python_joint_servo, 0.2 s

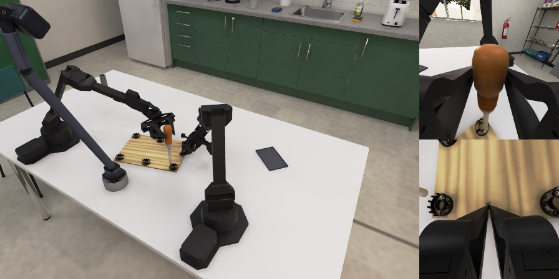R joints 39 16 117 45 51 80, 280 -148 783, -29 47 -83, 93 34 -13, 2. L joints 65 33 80 99 47 68, 189 -158 958, -38 -91 -16, -93 38 1, 37. Camera -491 -757 1633, 68 40 -62, 52 -86 0
right.servo_j([0.681, 0.286, 2.046, 0.785, 0.892, 1.402])
right.gripper.move(0.002)
left.servo_j([1.135, 0.569, 1.404, 1.722, 0.824, 1.188])
left.gripper.move(0.037)

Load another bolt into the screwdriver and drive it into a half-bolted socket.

right.gripper.move(0.000)
left.servo_j([1.135, 0.568, 1.403, 1.718, 0.825, 1.196])
left.gripper.move(0.032)
